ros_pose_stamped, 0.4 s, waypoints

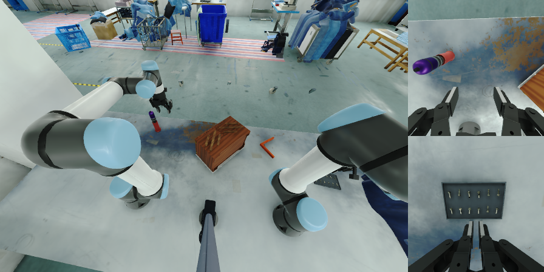R 349 -705 91, 1 1 -100, 11 99 1, 9. L 529 364 257, 0 -1 -100, -3 -100 1, 60. Camera -87 11 856, 60 9 -80, 15 -99 0
right_pose: {position: {x: 0.3485, y: -0.7053, z: 0.0907}, orientation: {x: 0.054, y: 0.999, z: 0.004, w: 0.003}}
right_gripper: {position: 0.0089}
left_pose: {position: {x: 0.5287, y: 0.3638, z: 0.2567}, orientation: {x: 1.000, y: -0.016, z: -0.002, w: 0.004}}
left_gripper: {position: 0.0603}

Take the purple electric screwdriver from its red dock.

right_pose: {position: {x: 0.3486, y: -0.7052, z: 0.0908}, orientation: {x: 0.054, y: 0.999, z: 0.004, w: 0.003}}
right_gripper: {position: 0.0094}
left_pose: {position: {x: 0.5653, y: 0.4870, z: 0.2450}, orientation: {x: 1.000, y: 0.001, z: -0.001, w: 0.002}}
